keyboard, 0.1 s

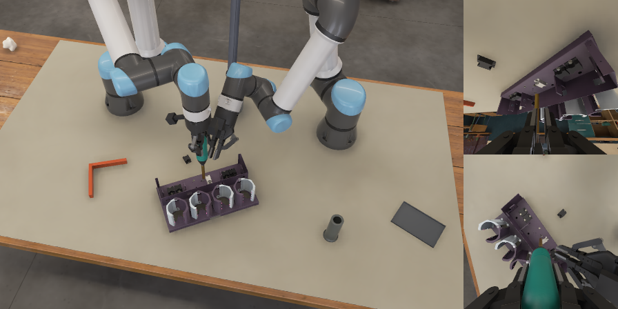R -88 1019 774, 2 100 0, 27 -1 96, 36. L -52 1134 834, -30 70 -64, 91 0 -42, 10. Camera 2011, 0 81 59, 100 0 0

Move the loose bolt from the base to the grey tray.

R> a9 f1 w2 x9
